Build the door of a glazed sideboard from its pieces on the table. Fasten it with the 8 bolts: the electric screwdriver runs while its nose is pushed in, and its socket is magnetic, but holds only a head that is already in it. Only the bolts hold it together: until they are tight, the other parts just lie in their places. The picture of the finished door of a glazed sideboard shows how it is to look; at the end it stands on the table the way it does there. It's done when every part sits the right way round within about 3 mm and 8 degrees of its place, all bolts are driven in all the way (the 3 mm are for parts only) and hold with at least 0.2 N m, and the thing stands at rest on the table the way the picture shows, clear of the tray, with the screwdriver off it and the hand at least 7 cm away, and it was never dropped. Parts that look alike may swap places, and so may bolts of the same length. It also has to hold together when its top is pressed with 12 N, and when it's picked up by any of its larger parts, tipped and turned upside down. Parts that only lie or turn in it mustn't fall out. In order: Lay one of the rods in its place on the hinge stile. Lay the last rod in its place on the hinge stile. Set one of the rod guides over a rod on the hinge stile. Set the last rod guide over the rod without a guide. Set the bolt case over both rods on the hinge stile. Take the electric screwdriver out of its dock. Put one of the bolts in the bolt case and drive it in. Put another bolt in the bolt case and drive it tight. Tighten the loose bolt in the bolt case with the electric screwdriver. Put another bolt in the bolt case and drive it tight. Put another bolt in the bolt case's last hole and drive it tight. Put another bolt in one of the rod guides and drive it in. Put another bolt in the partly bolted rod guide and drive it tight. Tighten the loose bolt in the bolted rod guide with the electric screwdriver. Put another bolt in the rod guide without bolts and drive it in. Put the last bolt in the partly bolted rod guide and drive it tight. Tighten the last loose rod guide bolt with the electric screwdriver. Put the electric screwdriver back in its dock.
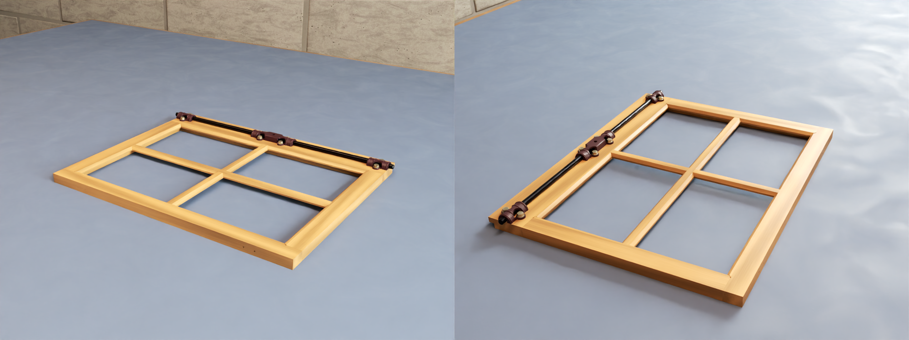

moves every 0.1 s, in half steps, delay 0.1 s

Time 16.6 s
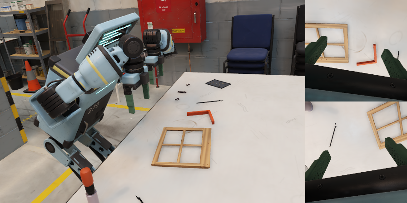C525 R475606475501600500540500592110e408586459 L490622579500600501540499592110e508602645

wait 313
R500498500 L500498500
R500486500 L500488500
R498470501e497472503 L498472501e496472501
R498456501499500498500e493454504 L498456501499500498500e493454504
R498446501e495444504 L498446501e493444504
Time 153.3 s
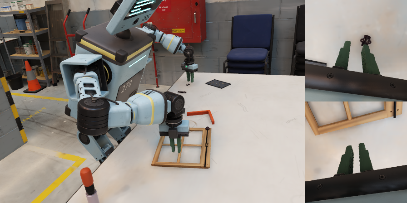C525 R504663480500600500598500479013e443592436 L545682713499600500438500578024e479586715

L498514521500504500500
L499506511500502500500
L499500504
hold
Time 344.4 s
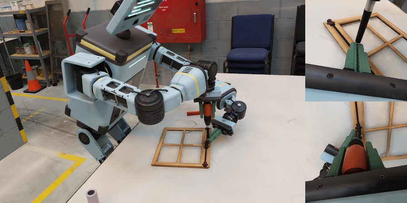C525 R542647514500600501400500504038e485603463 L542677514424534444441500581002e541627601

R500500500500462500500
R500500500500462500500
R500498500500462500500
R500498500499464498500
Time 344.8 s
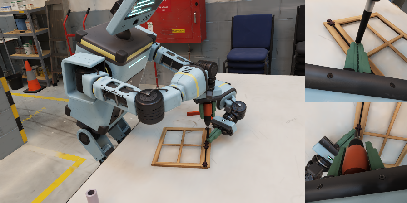C525 R542647514499600501403499475038e485602463 L542677514424534444441500581002e541627601

R500498500499464498500
R502500499500464500500
R502500499500464500500
R500498500500462500500
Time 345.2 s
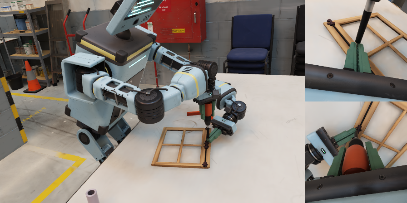C525 R542647514499600500414500449038e485601463 L542677514424534444441500581002e541627601

R500498500499462498500
R500500500499464498500
R500500500500464500500
R502498499500464500500
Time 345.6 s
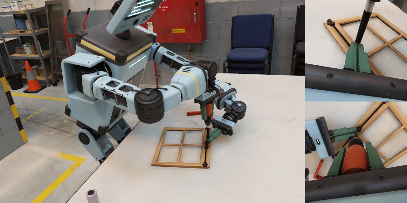C525 R542647514499600501432500427038e485601463 L542677514424534444441500581002e541627601

R500498500500474500500
R501498502499488498500
hold
hold
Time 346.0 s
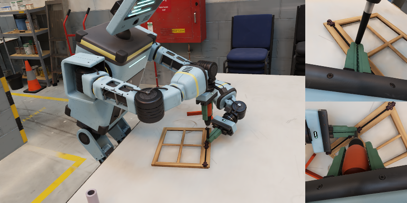C525 R542647514500600500442500419038e485601463 L542677514424534444441500581002e541627601

Re500524506
hold
hold
hold
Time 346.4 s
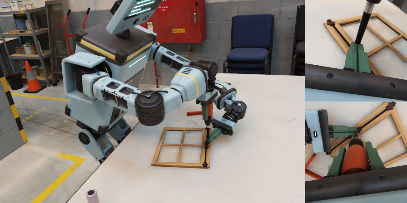C525 R542647514500600500442500419038e485604464 L542677514424534444441500581002e541627601

L498502501500500500514
L500502500500500500507
hold
hold
hold
